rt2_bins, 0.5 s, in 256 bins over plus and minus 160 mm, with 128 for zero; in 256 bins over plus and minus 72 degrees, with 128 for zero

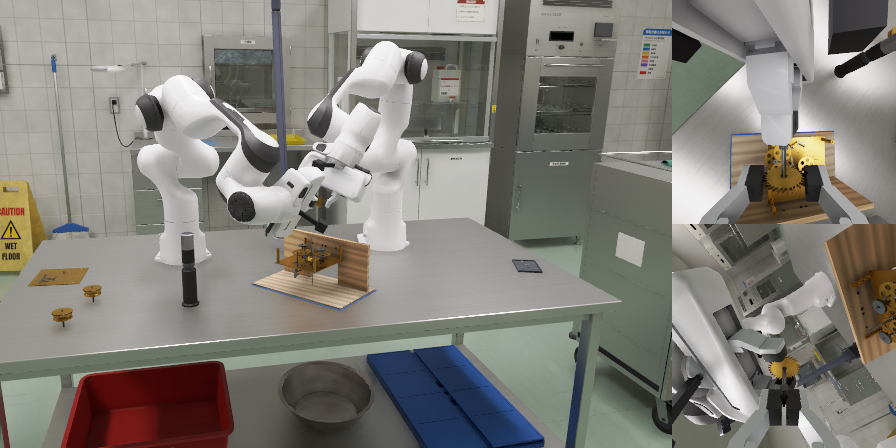R 570 -33 300, -68 71 -15, -27 -44 -86, 3. L 540 1 299, 16 -53 -83, -74 -62 25, 30. Camera 2079 -364 663, -93 25 -26, 25 97 2

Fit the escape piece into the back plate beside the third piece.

0 128 128 128 128 128 128 255 128 128 128 128 128 128 112
